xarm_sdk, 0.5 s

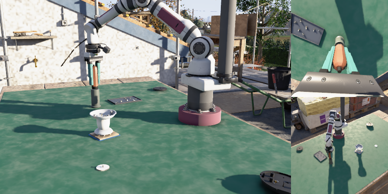R 358 -342 119, 0 0 -100, 86 51 0, 29. Camera 615 1044 391, -33 -91 -24, -94 34 -1
arm.set_servo_cartesian([358.3, -341.8, 118.7, -179.9, 0.3, 120.5])
arm.set_gripper_position(305)

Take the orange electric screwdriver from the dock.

arm.set_servo_cartesian([358.3, -341.7, 133.1, -180.0, 0.3, 120.5])
arm.set_gripper_position(0)
